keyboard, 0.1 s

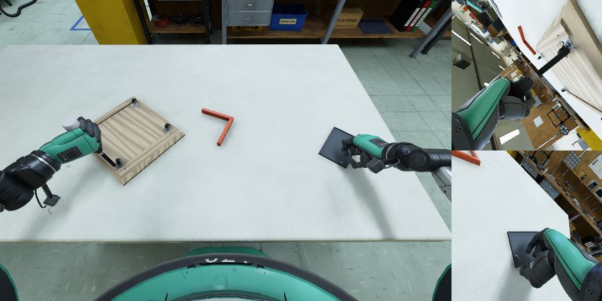R 394 535 316, -2 100 8, -20 -8 98, 2, tips 17 35 106, 18 59 108, 6 43 74, -10 40 66, -22 39 60. L -373 398 345, -26 10 96, -96 -13 -25, 0, tips 35 -64 102, 20 -39 66, 6 -37 67, -9 -34 62, -22 -32 59. Base. Head 0 52. Camera 562, 0 84 54, 100 0 0

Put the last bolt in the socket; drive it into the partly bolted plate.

L> f1 s1
